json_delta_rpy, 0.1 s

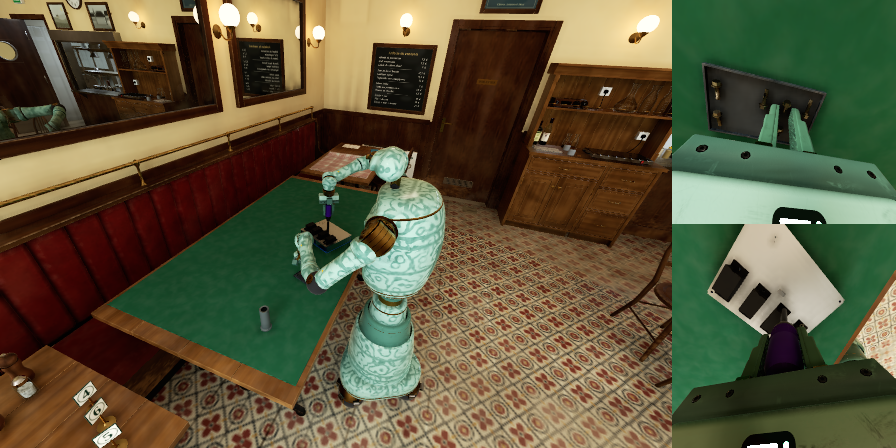R 466 -285 195, -1 0 -100, -87 -50 1, 37. L 441 69 18, 0 0 -100, 96 -29 0, 15. Base. Camera -81 1052 996, 30 -80 -52, -93 -37 4

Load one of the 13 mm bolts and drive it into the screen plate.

{"right": {"position": {"x": 0.0, "y": -0.1, "z": -0.3}, "grip": 0.25}, "left": {"position": {"x": -0.1, "y": -0.3, "z": -1.0}}}
